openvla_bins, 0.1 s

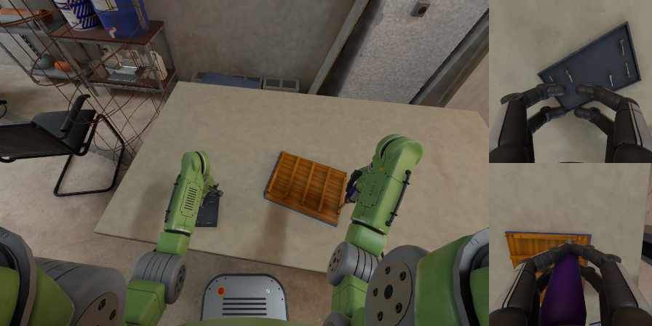R 383 116 716, 0 57 82, -34 77 -54, 0, tips 20 -5 142, 18 6 144, -18 11 145, -18 -19 146. L -160 141 842, -4 54 84, -52 71 -48, 11, tips 18 13 130, 18 -14 130, -18 -13 130, -18 13 130. Base. Head 0 56. Camera 1564, 0 -56 -83

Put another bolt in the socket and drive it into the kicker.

129 127 128 128 128 128 1 128 128 128 128 128 128 128 128 128 128 128 128 128 128 128 128 128 128 23 128 128 128 128 128 128 128 128 128 128 128 128 128 128 128 128 128
